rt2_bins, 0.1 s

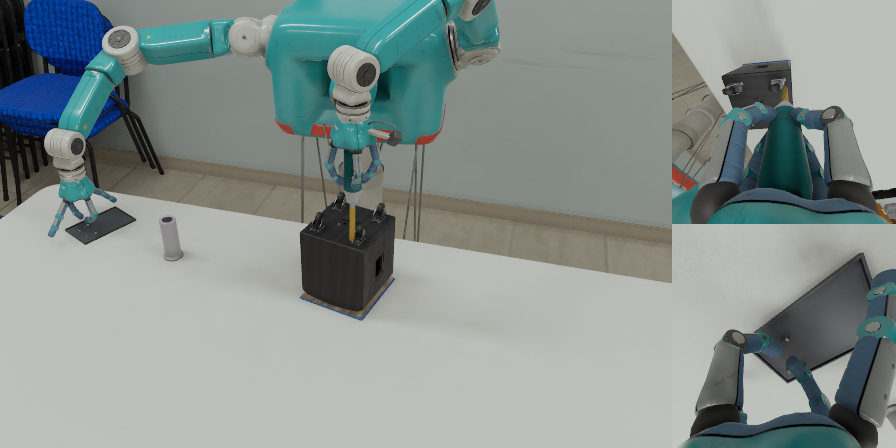R 333 -655 786, 0 0 -100, 38 92 0, 11, tips 0 -12 111, 96 0 108, 0 13 111, -95 0 110. L 513 70 1080, 0 0 -100, 93 38 0, 26, tips 0 20 122, 20 0 122, 0 -20 122, -21 0 122. Base. Camera 1589 264 1693, -82 -17 -55, -20 98 -1

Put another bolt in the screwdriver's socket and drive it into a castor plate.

0 128 128 128 128 128 128 232 128 128 128 128 128 128 128 128 128 128 128 128 128 128 128 128 128 128 232 128 128 128 128 128 128 128 128 128 128 128 128 128 128 128
